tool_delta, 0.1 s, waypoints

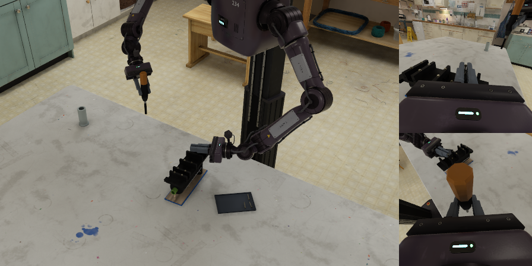R -223 1093 1714, 31 65 -70, -92 0 -40, 28. L -10 1193 1458, -98 7 19, 19 -1 98, 6. Base. Camera 1332, 1 61 79, 100 -1 0

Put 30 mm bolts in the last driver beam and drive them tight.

R500500499500500499473 L489500501501500500497 B500501500
